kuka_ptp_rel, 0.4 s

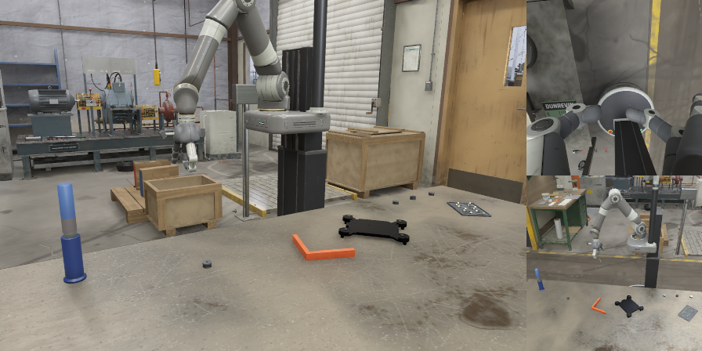R joints -30 32 -21 126 18 30 78, 473 80 130, 0 0 -100, -12 -99 0, 36, tips 0 -31 158, 30 125 157, 0 29 160, -30 125 157. Torso joints 809. Base. Camera 941 1428 426, -49 -84 -22, -86 50 0

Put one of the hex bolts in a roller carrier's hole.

PTP_REL {A1 -1.95, A2 -0.03, A3 0.53, A4 -0.10, A5 -0.37, A6 -0.04, A7 0.50}
GRIP(35.9)
SET_base({forward 6.1, left 0.2, turn_left 4.18})
